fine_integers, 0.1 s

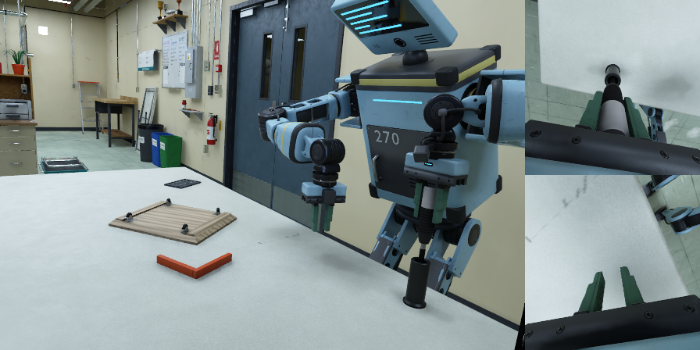R 397 -5 76, -1 0 -100, -94 34 1, 26. L 387 298 201, -1 0 -100, 0 -100 0, 31. Base. Camera 1096 736 419, -54 -81 -20, -84 54 6
39692,-479,7632,18015,-25633,-60,2614,38720,29831,20129,-31398,-37,97,3135,0,0,0

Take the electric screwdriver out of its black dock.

39692,-491,7633,18007,-25626,-45,2614,38739,29691,23729,-31398,-37,92,35,-19,-7,0
